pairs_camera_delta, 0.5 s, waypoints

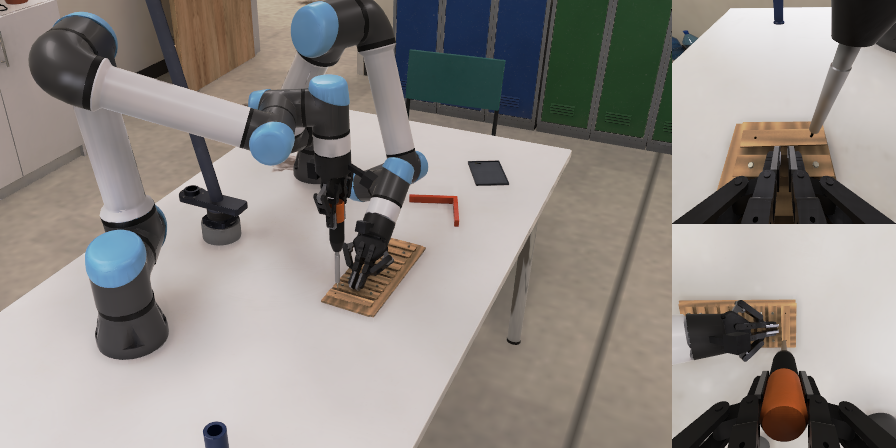R -1 -21 1558, 5 86 51, -47 47 -75, 32. L 50 124 1669, -35 90 -25, -88 -23 41, 8. Camera 1013, -2 -85 -52

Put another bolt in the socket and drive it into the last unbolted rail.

R: position x=-5 y=+9 z=+2 grip=-18 | L: position x=+0 y=+7 z=+4 rotation rx=+0.8 ry=-0.1 rz=-0.3 grip=+1
